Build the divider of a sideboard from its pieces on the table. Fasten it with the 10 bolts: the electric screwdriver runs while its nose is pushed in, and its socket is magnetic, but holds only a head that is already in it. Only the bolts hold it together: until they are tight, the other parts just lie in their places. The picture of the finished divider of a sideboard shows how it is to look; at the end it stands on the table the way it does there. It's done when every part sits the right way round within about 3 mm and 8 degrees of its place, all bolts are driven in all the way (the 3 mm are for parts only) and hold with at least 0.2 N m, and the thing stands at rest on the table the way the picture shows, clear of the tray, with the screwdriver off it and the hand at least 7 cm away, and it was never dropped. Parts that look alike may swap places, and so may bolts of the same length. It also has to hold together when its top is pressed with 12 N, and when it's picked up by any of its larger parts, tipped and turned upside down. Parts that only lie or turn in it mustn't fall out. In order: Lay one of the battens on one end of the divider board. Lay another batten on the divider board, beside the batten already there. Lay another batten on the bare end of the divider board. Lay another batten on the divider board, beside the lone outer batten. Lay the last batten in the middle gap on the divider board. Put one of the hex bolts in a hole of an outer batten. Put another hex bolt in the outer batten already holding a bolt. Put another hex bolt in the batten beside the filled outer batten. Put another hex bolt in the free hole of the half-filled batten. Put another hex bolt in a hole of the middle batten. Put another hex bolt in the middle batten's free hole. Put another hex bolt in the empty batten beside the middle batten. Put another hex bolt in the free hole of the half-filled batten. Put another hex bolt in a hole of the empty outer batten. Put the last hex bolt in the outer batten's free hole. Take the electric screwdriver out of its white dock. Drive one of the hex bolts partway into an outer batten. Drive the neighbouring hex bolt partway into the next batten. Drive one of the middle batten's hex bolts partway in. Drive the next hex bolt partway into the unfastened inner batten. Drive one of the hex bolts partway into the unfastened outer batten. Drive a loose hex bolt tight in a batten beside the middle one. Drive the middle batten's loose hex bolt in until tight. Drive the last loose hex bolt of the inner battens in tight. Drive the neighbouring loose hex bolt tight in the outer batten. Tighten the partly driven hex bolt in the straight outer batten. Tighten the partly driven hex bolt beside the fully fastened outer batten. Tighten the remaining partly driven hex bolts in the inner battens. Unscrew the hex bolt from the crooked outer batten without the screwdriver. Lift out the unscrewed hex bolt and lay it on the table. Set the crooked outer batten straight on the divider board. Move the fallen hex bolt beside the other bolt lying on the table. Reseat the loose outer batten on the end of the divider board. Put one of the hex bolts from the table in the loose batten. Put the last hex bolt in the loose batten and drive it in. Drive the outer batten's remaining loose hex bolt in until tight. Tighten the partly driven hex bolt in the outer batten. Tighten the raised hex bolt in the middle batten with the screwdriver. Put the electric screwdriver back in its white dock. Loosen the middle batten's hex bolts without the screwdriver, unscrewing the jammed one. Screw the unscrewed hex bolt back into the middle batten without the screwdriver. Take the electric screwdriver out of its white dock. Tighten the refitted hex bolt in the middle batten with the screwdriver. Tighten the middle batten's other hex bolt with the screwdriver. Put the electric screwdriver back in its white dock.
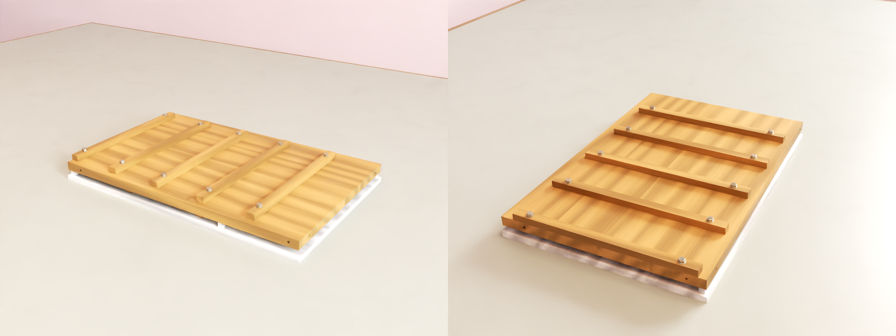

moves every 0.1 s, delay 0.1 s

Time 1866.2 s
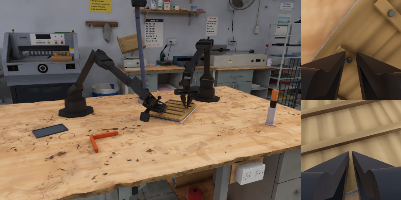C517 R523612546552562559573504432004 L560613570505600498401506509012

hold
L498494497499508501500
hold
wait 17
L498494497498499501495
L498494497498496501500
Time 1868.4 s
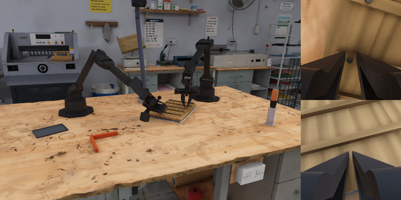C517 R523612546552562559573504432004 L560613570505600498405506531012

L498494497498487502500
L497494498497474502497
L497494498497459503500
L497494498496445503500
L497494498495437503500
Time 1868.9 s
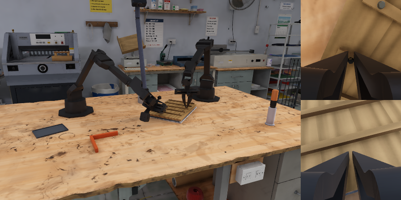C517 R523612546552562559573504432004 L560613570505600498400506506006

L496494498495433503500
L496494498495433504500
L496494497495432504500
L495494497495432504500
L495494497494431504500
